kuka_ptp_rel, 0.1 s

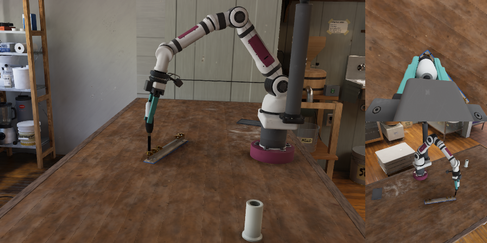R joints -15 31 91 -10 50 -25, 475 139 169, 23 10 -97, 43 -90 1, 30. Camera 251 1308 470, 8 -96 -25, -100 -9 2

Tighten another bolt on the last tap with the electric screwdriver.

PTP_REL {A1 0.37, A2 -0.17, A3 -0.39, A4 0.09, A5 0.88, A6 -0.78}
GRIP(20.2)
